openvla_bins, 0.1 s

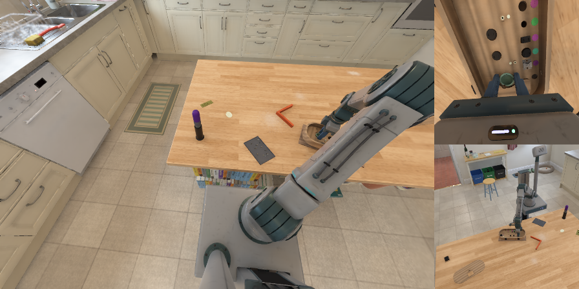R 557 -52 778, 0 53 85, -54 71 -45, 32. Base. Head 5 58. Camera 667, 0 -53 -85

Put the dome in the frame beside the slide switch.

128 128 128 128 128 128 109 128 128 128 128 128
